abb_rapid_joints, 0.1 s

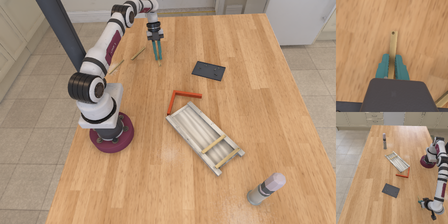R joints -76 74 43 -41 99 126, 160 452 774, 8 -37 -93, -98 -21 0, 11. Camera 282 -392 1489, -7 57 -82, 100 3 -6
MoveAbsJ [-75.6,74.5,42.8,-40.6,99.2,125.9], vmax, fine, tool0;
g_MoveTo 10.6;

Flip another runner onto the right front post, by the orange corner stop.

MoveAbsJ [-75.6,74.1,43.0,-40.7,99.5,125.7], vmax, fine, tool0;
g_MoveTo 0.0;
